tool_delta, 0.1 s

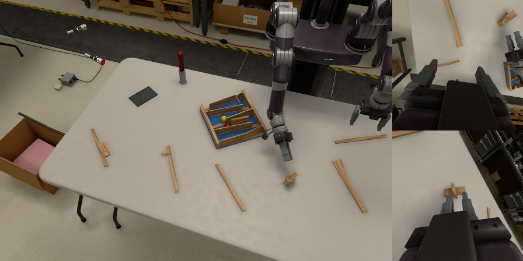R 379 1276 830, 21 46 -86, -51 -70 -50, 24. L 653 1042 836, 0 100 0, -95 0 32, 94. Base. Camera 1372, -3 78 62, 100 4 0

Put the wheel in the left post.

R491494504500500500500 L501500500500500500500 B500500500
